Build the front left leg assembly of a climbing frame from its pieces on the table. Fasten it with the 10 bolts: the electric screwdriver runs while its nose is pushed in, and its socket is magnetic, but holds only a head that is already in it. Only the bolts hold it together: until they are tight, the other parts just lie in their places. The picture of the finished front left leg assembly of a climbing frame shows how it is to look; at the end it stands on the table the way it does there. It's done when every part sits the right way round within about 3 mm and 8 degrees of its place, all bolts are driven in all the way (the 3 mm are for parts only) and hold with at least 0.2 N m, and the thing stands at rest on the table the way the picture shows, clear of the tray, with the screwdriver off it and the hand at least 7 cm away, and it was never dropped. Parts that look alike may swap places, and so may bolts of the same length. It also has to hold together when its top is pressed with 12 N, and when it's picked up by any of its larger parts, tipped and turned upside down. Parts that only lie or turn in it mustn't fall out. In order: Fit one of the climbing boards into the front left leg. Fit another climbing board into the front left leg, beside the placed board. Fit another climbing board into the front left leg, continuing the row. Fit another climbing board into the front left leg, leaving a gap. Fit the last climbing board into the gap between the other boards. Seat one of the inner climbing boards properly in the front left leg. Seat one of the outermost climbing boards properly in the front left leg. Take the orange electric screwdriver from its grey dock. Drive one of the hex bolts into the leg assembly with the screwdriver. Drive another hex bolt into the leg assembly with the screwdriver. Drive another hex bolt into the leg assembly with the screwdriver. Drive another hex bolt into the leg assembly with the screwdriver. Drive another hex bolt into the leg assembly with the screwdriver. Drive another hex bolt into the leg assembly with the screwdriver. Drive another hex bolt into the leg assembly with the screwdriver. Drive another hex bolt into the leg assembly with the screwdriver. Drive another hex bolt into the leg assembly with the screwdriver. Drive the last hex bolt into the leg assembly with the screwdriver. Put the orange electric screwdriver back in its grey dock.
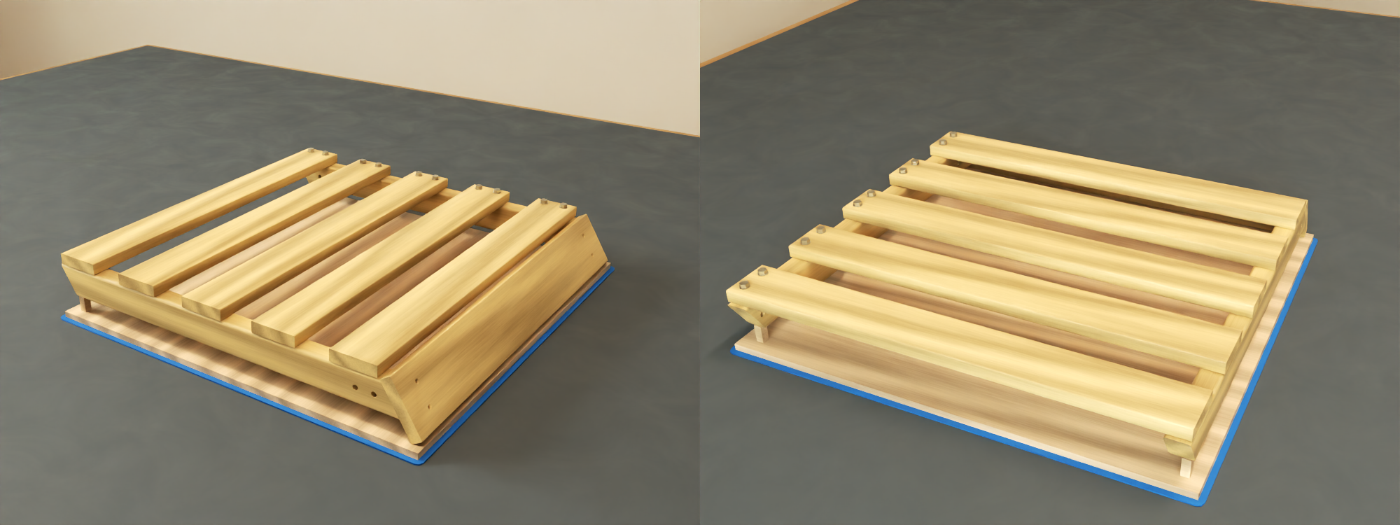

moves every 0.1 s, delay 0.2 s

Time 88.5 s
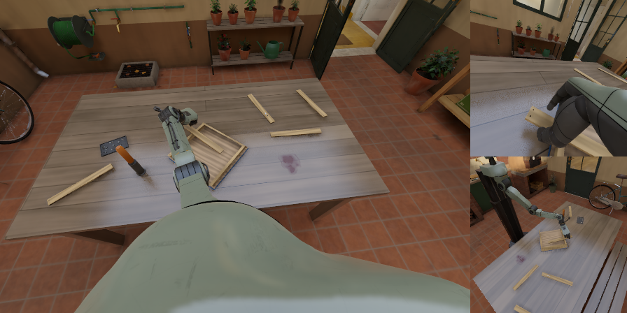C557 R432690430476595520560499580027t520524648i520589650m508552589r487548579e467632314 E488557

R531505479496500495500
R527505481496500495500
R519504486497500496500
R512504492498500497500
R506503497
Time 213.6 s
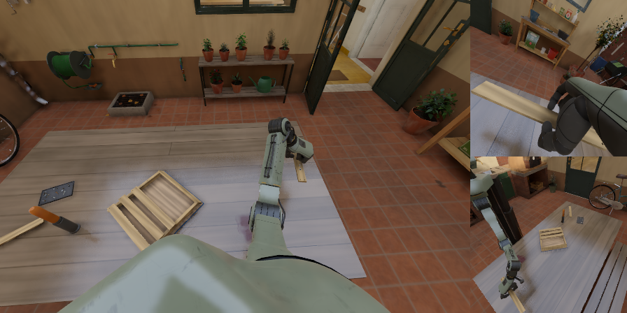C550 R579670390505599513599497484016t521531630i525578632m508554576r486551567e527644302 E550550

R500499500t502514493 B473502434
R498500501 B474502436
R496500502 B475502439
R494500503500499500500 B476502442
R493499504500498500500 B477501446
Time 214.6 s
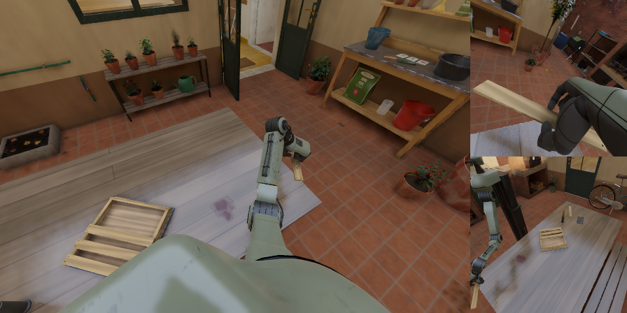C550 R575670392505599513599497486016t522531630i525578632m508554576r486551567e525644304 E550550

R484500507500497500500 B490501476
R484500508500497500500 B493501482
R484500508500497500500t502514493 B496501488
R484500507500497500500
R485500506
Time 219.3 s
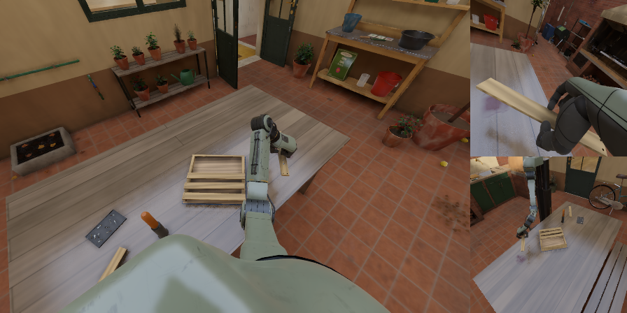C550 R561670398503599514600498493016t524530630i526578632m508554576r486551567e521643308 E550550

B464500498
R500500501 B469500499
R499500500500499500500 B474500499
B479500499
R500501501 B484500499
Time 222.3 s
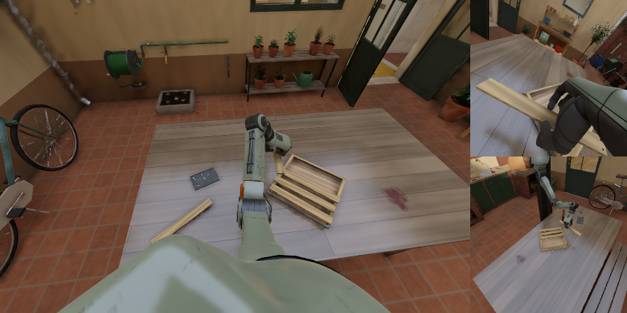C550 R557670399503599514600498497016t524530630i526578632m508554576r486551567e516642307 E550550

R503500499
hold
hold
hold
hold
hold
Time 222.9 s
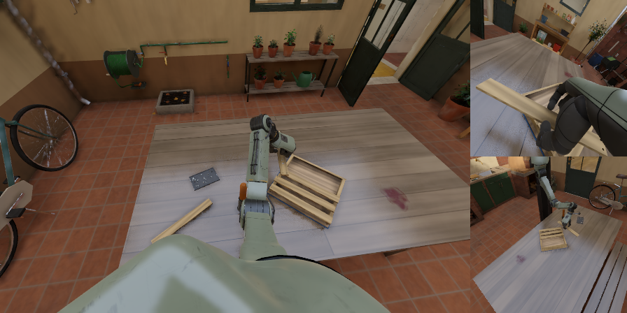C550 R560670398503599514600498495016t524530630i526578632m508554576r486551567e519643306 E550550

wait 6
R503501498500499500500
R507502497500497500500
R516505494499493500500
R525507492499490500500
R534511488498487499500t501514493
R540513486498483499500
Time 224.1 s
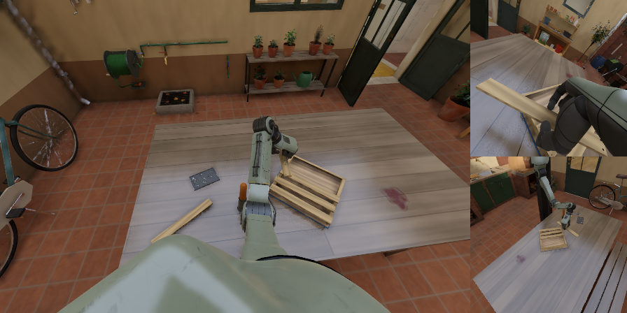C550 R565672396502599513600498502016t524530630i526578632m508554576r486551567e522646303 E550550

R543513485498482499500
R543513484498482499500
R543514485498482499500
R544514486498482499500i501481488
R544515485498482499500
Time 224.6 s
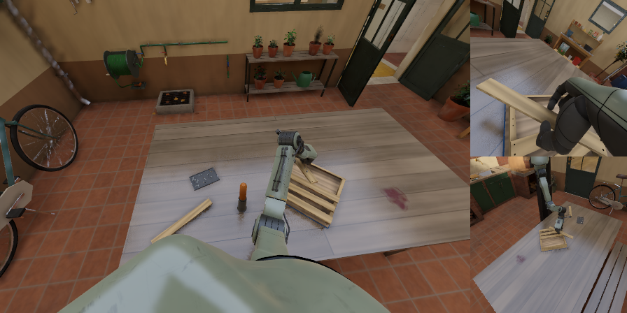C550 R585678390500600508595498531016t524530630i526578632m508554576r486551567e530650294 E550550

R543514485498482499500t501514493i502481489
R542515485498482499500i504482490
R543515486498482499500
R543515486498483499500
R541515487498483499500i502481489
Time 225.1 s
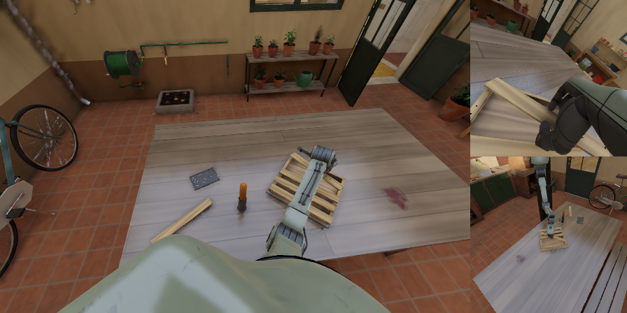C550 R611688381499600502577500564016t525530631i524577631m508554576r486551567e545650287 E550550

R535513489499485499500
R527511491499489499500t500515492i503482490
R518508494500493499500
R509506498
R503504499500499500500
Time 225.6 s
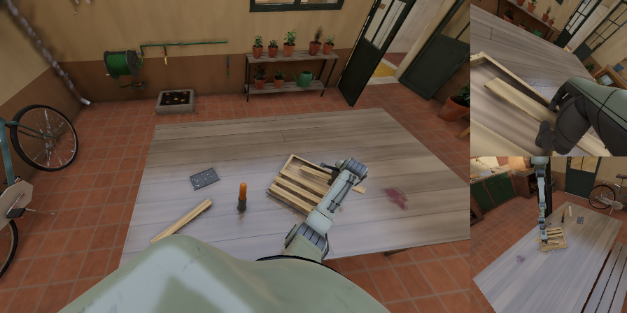C550 R628695376499600498558502582016t525530631i523577631m508554576r486551567e556646286 E550550

R500501500t499515492
hold
hold
hold
hold
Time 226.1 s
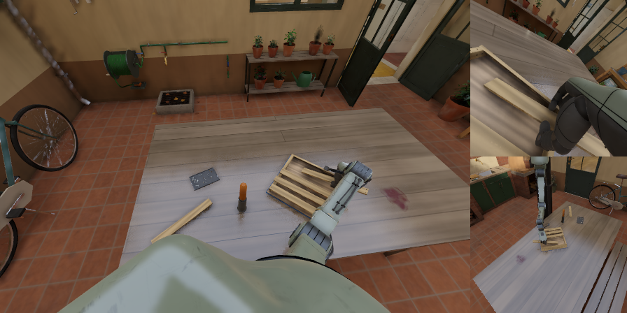C550 R631697375500600498555502584016t525530631i523577631m508554576r486551567e558645286 E550550

hold
Rt499515492
Ri504481490
hold
Ri504482490
Rt499515492
Ri502481489
hold
Ri503482490
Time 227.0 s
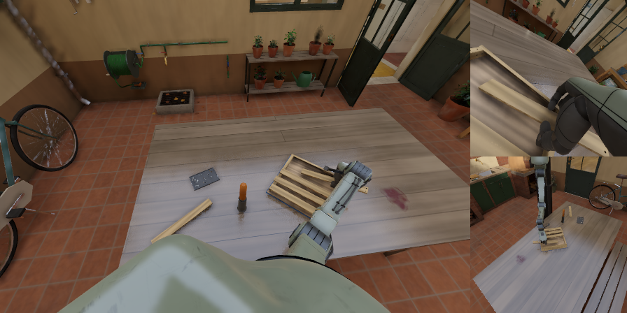C550 R631697375500600498555502584016t524530631i525577631m508554576r486551567e558645286 E550550

Rt499515492
hold
Ri503481490
hold
hold
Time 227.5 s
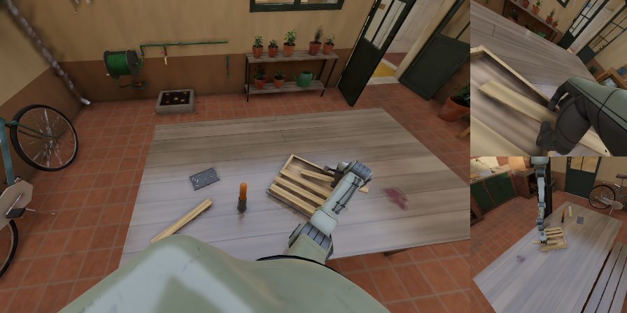C550 R631697375500600498555502584016t523530631i525577631m508554576r486551567e558645286 E550550

hold
hold
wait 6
R500501500
R499503502501499500500t501515492
R499507503502498501500
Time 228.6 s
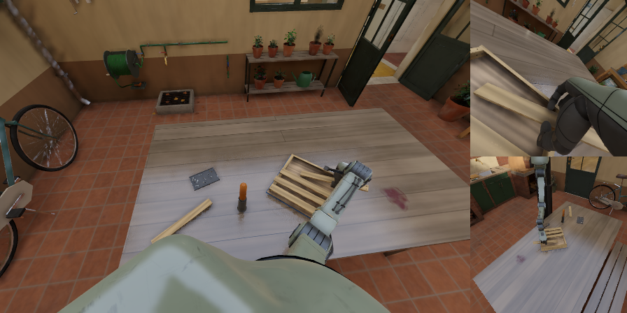C550 R631697375500600498555502584016t523530631i526577631m508554576r486551567e558645286 E550550

R499511503502498502500
R500512503502499501500
R500510502
R500507501501500500500t501518491i501480490
hold
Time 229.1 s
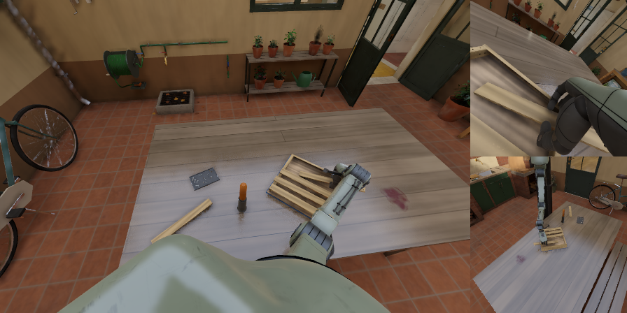C550 R630702377498600501553500585015t523531630i526576631m508554576r486551567e558644286 E550550

R500502500t501512496i501489497
R500501500i500494500
R500500500t500507499i500493499
R500499500t501510496i500491496
Rt501511495i502489495
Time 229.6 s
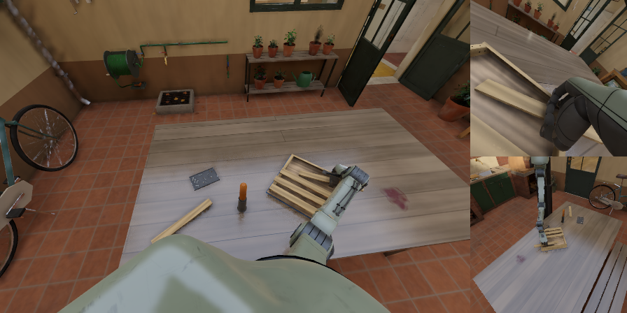C550 R630703377498600501553500585000t523546625i527559626m508554576r486551567e558644286 E550550

Rt501512495i502489495
Rt502514494i502489494
Rt502514494
hold
Rt505511496i502492495
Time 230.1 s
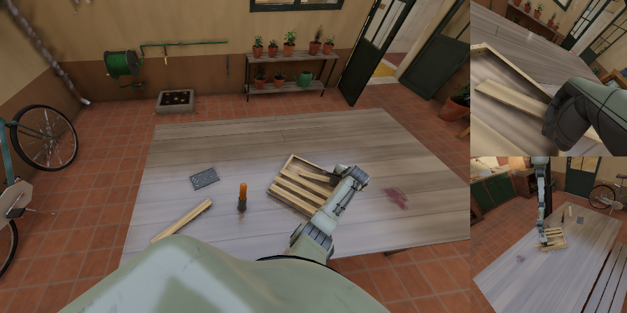C550 R630703377498600501553500585000t521549625i526556627m508554576r486551567e558644286 E550550

Rt504509497i501494496r500500501
Rt505507498i501495497m500500501
Rt505504499i501497498m500499502r501499502
Rt505502500i500499499m500499503r501499502
Rt505501501m500499503r500499503
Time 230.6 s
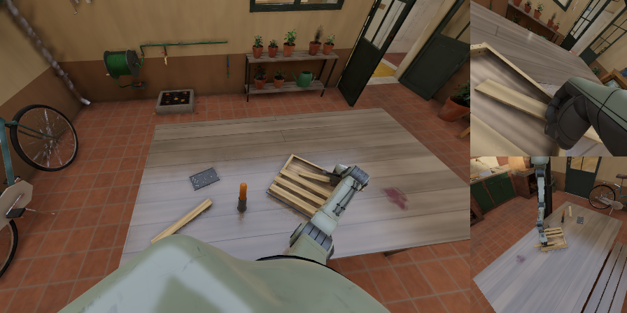C550 R630703377498600501553500585000t518552625i527556627m508554577r486551568e558644286 E550550

Rt504500501i498501500m500500503r500499503
Rt504502500i499498499
Rt504507497i501494496
Rt504510495i502490494m500500499r500501499
Ri502491494m500500498r500501498
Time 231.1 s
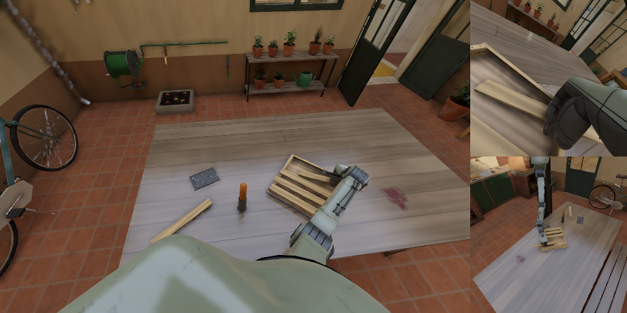C550 R631703377498600501553500585000t520550626i526559629m508553581r486550572e558644286 E550550

Rt503506497i501494496
Rt504505499i501495497
Rm500500501r500500501
hold
R500500500t504503499i500497497
Rt503502500i500497498m500500501r500499501
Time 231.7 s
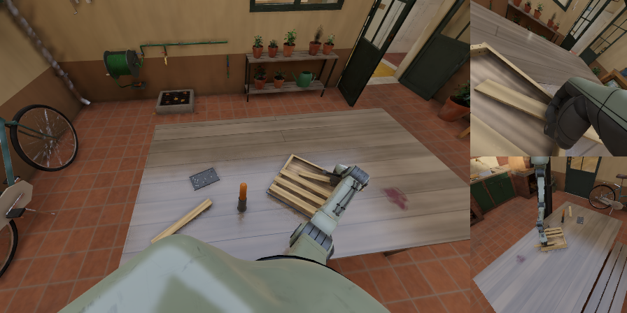C550 R630703377498600501553500585000t520551626i526558629m508553579r486551571e558644286 E550550

Rt503503499m500500501
Rt504509496i502491494
Rt504508496i502492495m500500499r500501499
Rt503507497i501493496
Rt503505498i501495497
hold
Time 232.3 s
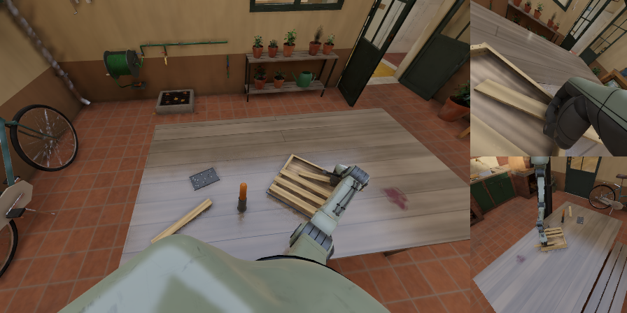C550 R630703377498600501553500585000t520551626i526558629m508553581r486550572e558644286 E550550

Rt503501500i498499498m500500501r500499501
Ri500497498
Rt504503499i501496497
Rt504509496i502491494
Rm500500499r500501499
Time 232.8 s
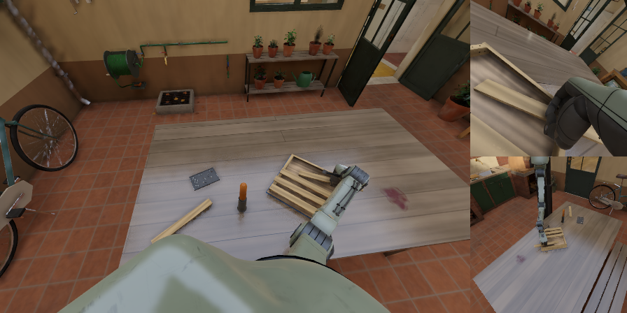C550 R630703377498600501553500585000t520551626i526559629m508553580r487550571e558644286 E550550

Rm500500498r500501498
Rt504506498i502494496
Rt504504499i501495497
Ri501496497m500500501r500500501
hold
Rt505503499i501497497m500500502r500499501
Ri500497498r500499501
Rt504504499i501495497
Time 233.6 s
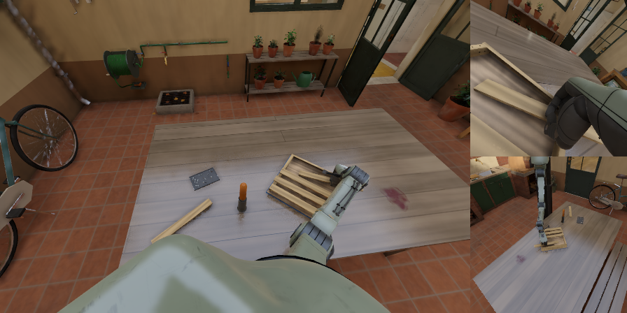C550 R630703377498600501553500585000t519551625i526558628m509553580r486551571e558644286 E550550

Rt504510496i502490494m500500499
Rm500500498r500501498
Rt503505498i500495496
Rt504501500i500498498m499500500r500501500
Rm500500502r500499502
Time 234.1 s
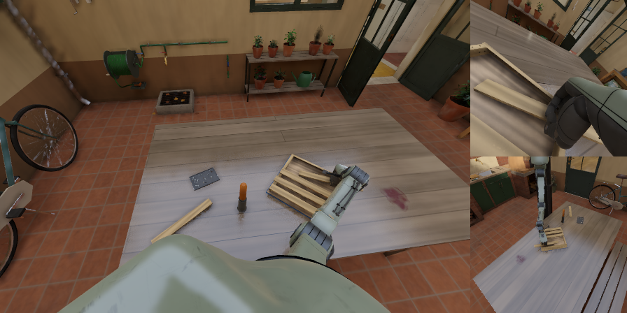C550 R630703377498600501553500585000t518552625i526557629m509553579r486551570e558644286 E550550

Rt505502500i501497498r500499502
Rt505508497i502492495m500500501
Rt504511495i502489493m500500499r500501499
Rt503509496i502491494m500500498r500501498
Rt503506498i501494496
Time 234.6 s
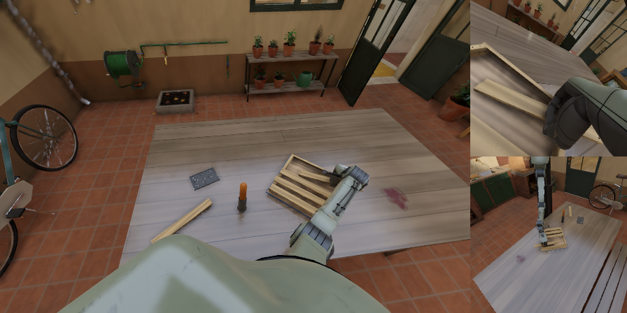C550 R630703377498600501553500585000t521551626i526558629m508553580r486550572e558644286 E550550

Rt504504499i501495497
Ri501496497m500500501r500500501
Rt505503500i501497498
Rt504503499r500499501
Rm500500501r500499501
Ri500496497
Rt503506498i500494496
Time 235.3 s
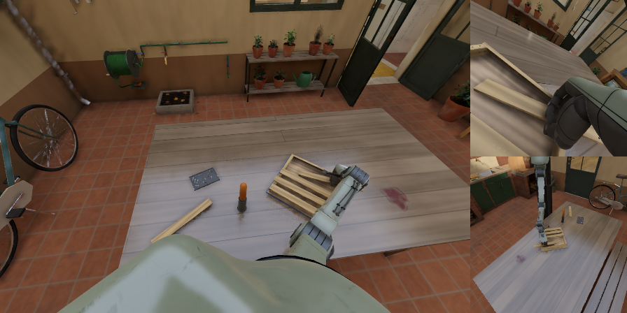C550 R630703377498600501553500585000t520551626i527559629m509553580r486550571e558644286 E550550

Rt504508497i501493495
Ri502492495m500500499r500501499
Rt503507497i501493496
Rt503506498i501494496
Rt503504499i500496497
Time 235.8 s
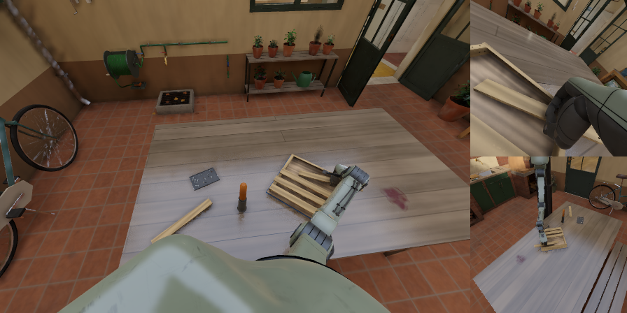C550 R630703377498600501553500585000t520551626i526558629m509553580r486550571e558644286 E550550

Rt503499501i497500499m499500501r500499501
Rt503495503i496504502m499500503r500499503
Rt504499501i499500500m500500505r500499504
Rt505512494i503488492m500500502r500500501
Rt504515492i503486490m500500497r500501497
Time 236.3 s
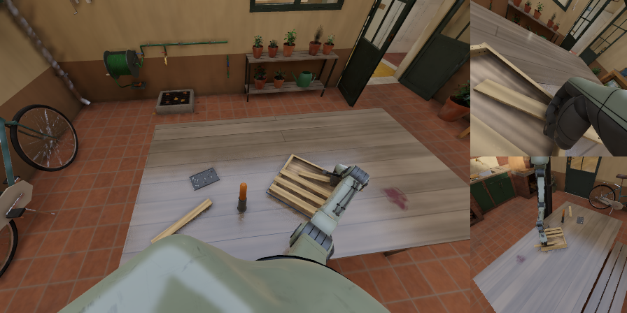C550 R631703377498600501553500585000t520549627i526560630m508553581r486550573e558644286 E550550

Rt503513493i503488492
Rt503505498i501495497r500501497
Rt504502500i500497498r500500499
Ri500499499m500500501r500499501
Rr500499502
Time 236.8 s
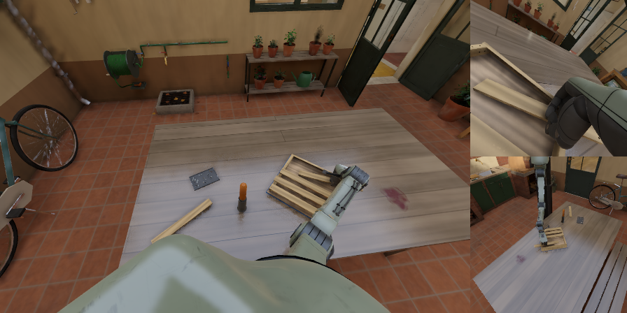C550 R630703377498600501553500585000t518553624i526557628m508553579r486551570e558644286 E550550

Rm500500502
Ri501496497
Rt504507497i502493495
Rt504509496i502491494m500500499r500500499
Rm500501498r500501498
Rt504508497i502493495
Rt504506498i501495496
Rt504505499i501495497
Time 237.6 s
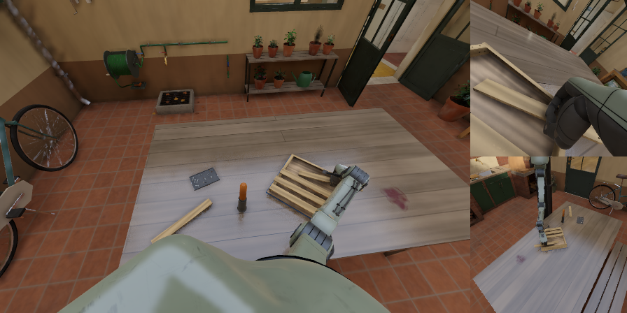C550 R630703377498600501553500585000t520551625i526558628m508553580r486550571e558644286 E550550

Rt504504499i501496497m500500501r500499501
Ri501495497
Rt504504499i501496498
Ri501495497r500500501
Ri501496497
Rt504504499
Rt504505498m500499501
Rt504506497i501494496
Rt503507497i501493496m500499500
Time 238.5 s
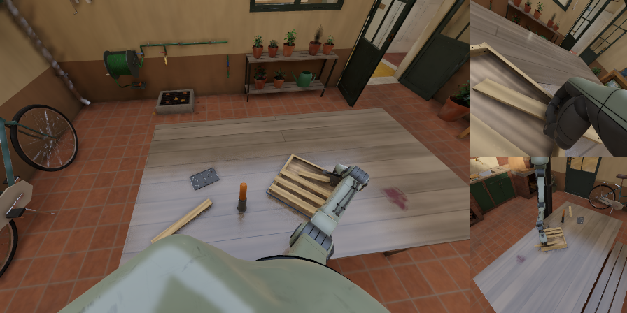C550 R630703377498600501553500585000t520551626i526559629m508553581r486550572e558644286 E550550

Rt503508496i501492495m500500499r500500499
Rm500501498
Rt504505499i501495497
Rt504502500i500497498m499500500
Rt504501501i499498499m500499501r500500501
Rt503498502i498500500m500499502r500500502
Rt504502500i500497498m500500502
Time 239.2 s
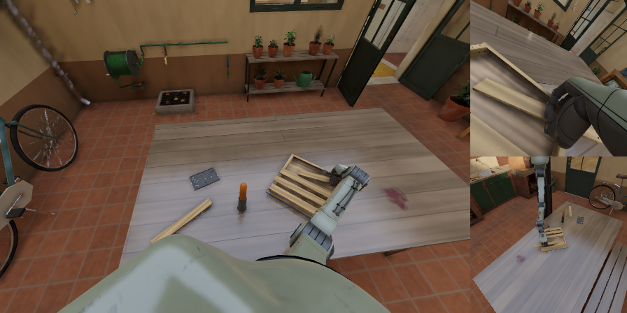C550 R630703377498600501553500585000t519552625i527558629m508553579r486550571e558644286 E550550

Rt503506497i501494495
Rt503510494i502490493m500500499r500500499
Rt503511494m500500498r500500498
Rt503511494i502489493m500501497r500501497
Rt503508497i501493495
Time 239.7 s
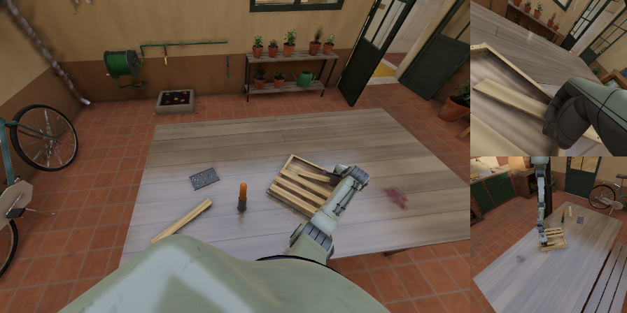C550 R630703377498600501553500585000t521551626i526559628m508553581r486550572e558644286 E550550

Rt504504499i500496497m500500499
Rt505501501i500498499m500499501r500500501
Rt505497503i499501501m500499502r500499502
Rt506498502i500501500m500500503r500499503
Rt505500501i500499499m500500503
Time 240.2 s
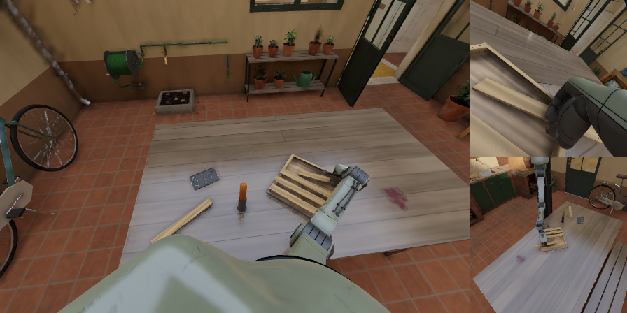C550 R630703377498600501553500585000t517553624i526557628m508553579r486551570e558644286 E550550

Rt504505498i501495496
Rt504513493i503488491m500500499r500500499
Ri503488492m500500497r500501497
Rt503510495i502490494m500500496
Rt504507498i501493496m500501497
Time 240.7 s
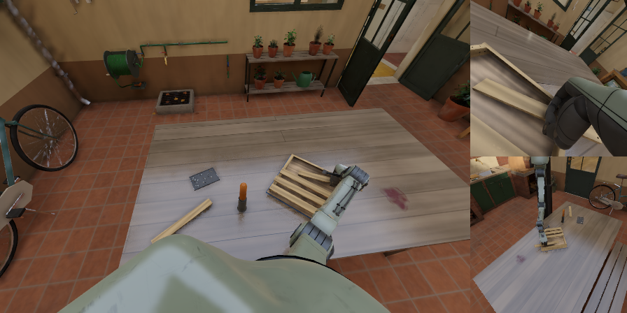C550 R630703377498600501553500585000t520551625i526559628m508553581r486550572e558644286 E550550

Rt505504500i501496498m500501499
R500500500t505501502i500499499m500500501r500499501
R500500500t505493504i498505502m500499504r500499503
R500499500t505492504i498506502m500499506r500498506
R500497500m500499507r500499506
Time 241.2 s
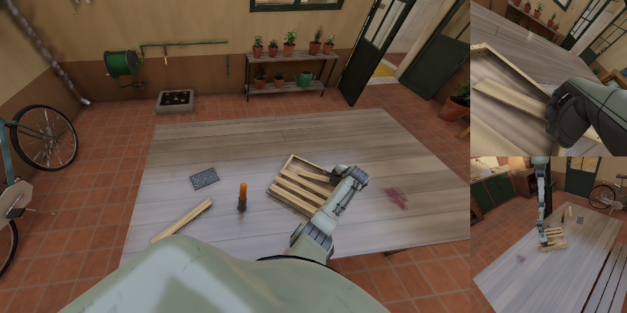C550 R630703377498600501553500585000t517555624i527556628m508554578r486551570e558644286 E550550

R500494500t505514492i503487491m500500503r500500503
R500490500t503517491i503485490m500500497r500501497
R499484500m500500496r500500497
R499480500t503514492m500500496r500500497
R500480500t502511494i502489493m500500496r500501497
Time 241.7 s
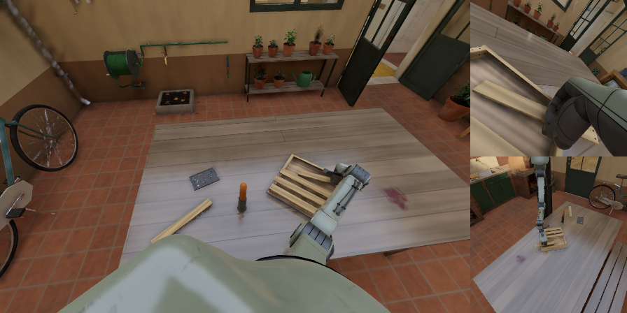C550 R630700377498600501553500585000t522549627i526561630m508552584r486549575e558644286 E550550

R500483499r500501497
R501488500m500501498r500501497
R501493500
R500496500
hold
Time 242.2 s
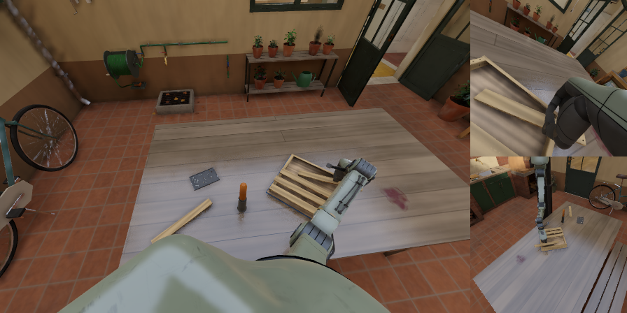C550 R630691377498600501553500585000t522550628i526561630m508553578r486550570e559644286 E550550

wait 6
Ri502490494
Rt502506501i500496503m500500501
Rt499489515i496518518m500500502r500500502
Rt498462522i493547521m500499506r500499505
Rt492445516i494555513m500500505r500499506
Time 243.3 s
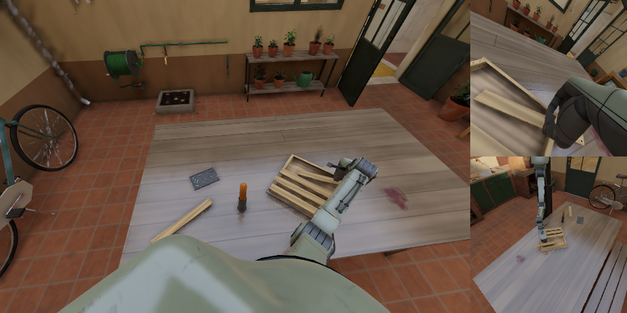C550 R630690377498600501553500585000t522549633i524563637m508553579r486551569e559644286 E550550

Rt498451505i499544500m499499509r500499507
Rt501473498i501521496m499500507r500499506
Rt503488497
Ri500503499
hold
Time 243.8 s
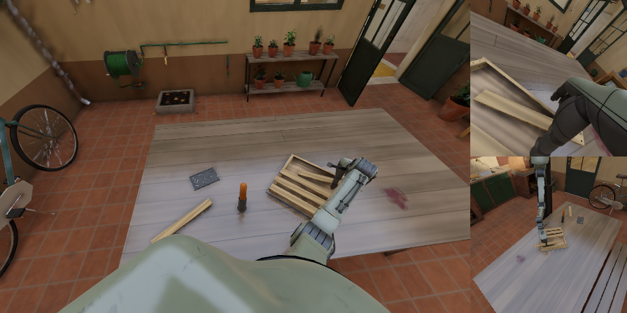C550 R630690377498600501553500585079t519489648i520623649m507552590r486549579e559644286 E550550

hold
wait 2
R501500500t500508501i500497501
R504500499t500512502i500493502
R508499497500499500500t500514501i500490501
R513499495t500512500i500490500
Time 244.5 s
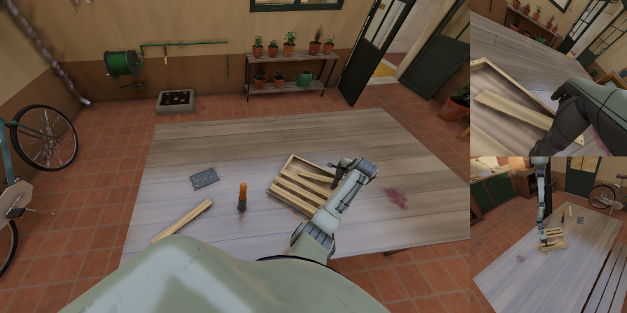C550 R631690377498600501553500585077t519491648i520623649m507552590r486549579e559644286 E550550

R518500493500499500500t500511500i500490500
R522501491500498499500t500510500i500491500
R525500490500498499500t500511500i500490500
R524500490500498499500t500511500i500489500
R524499489500498499500t500510500i500489500
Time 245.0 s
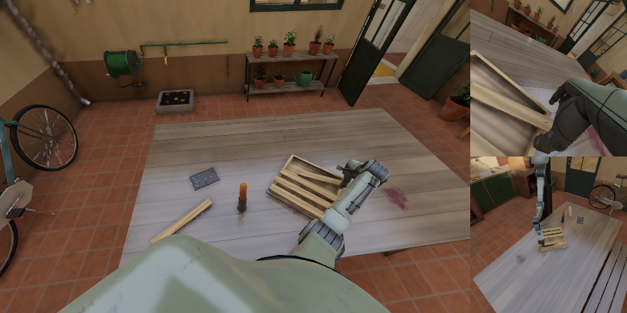C550 R640690373499600501550500586050t519510649i520606650m507552590r486549579e564640286 E550550

R524499489500498499500t500509500i500489500
R524498490t500499500i500498500
R521499492500499499500t501508499i501490499m500500498r500500498
R518499493500499499500t501520496i502479496m501499496r500500496
R511499496t503531493i504470493
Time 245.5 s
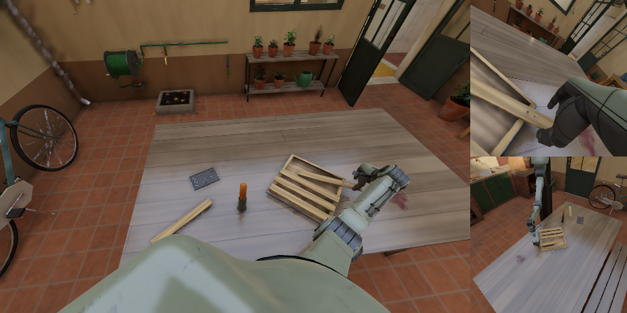C550 R654690368500600501547499588032t519521649i520592650m507552590r486549579e575632286 E550550

R506500498t502525494i503476494m500500496r500500497
Rt499485503i497515503m500500503r500500504
Ri496523506m500500503
R500500500500499500500m500500503
Rm500501501r500500501
